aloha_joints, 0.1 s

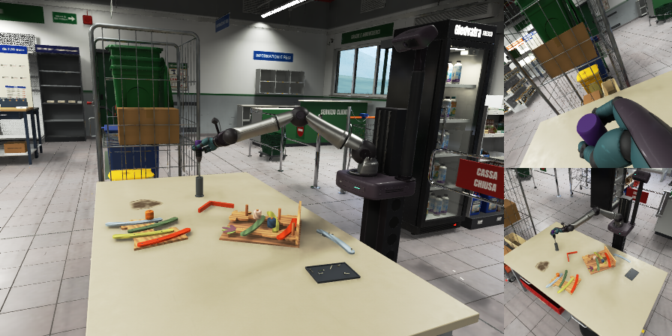R joints 35 64 16 45 88 -35 -17, 761 -491 264, 83 -32 -46, -36 -93 0, 5, tips 15 40 123, 23 60 125, 6 60 124, -10 43 56, -22 42 51. Torso joints 642. Base. Camera 1220 1292 573, -40 -89 -22, -92 40 3
[0.619, 1.112, 0.277, 0.787, 1.529, -0.619, -0.291, 0.05, 0.015, 0.040, 0.123, 0.023, 0.060, 0.125, 0.006, 0.060, 0.124, -0.010, 0.043, 0.056, -0.022, 0.042, 0.051, 0.642, 0.000, 0.000, 0.000]

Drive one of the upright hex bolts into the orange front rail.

[0.629, 1.085, 0.312, 0.765, 1.578, -0.641, -0.381, 0.00, 0.017, 0.048, 0.120, 0.022, 0.055, 0.124, 0.006, 0.057, 0.123, -0.010, 0.043, 0.055, -0.021, 0.042, 0.051, 0.642, 0.000, 0.000, 0.000]
